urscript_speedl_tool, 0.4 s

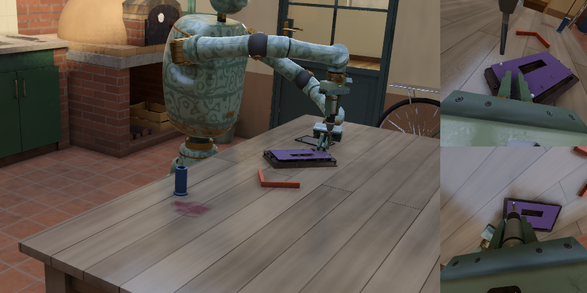R 437 481 1977, 0 100 0, -84 0 -54, 31. L 426 636 2036, -37 41 -84, -91 0 40, 12. Base. Camera 692, 1 30 95, 100 -5 0

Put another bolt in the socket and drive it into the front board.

speedl(in_tool([-0.001, 0.002, -0.007, 0.00, 0.00, 0.00]), a=5) # right
rq_move(206) # right
speedl(in_tool([0.037, 0.003, -0.124, 0.00, -0.07, 0.13]), a=5) # left
rq_move(227) # left
set_base([0.000, 0.000, 0.000])
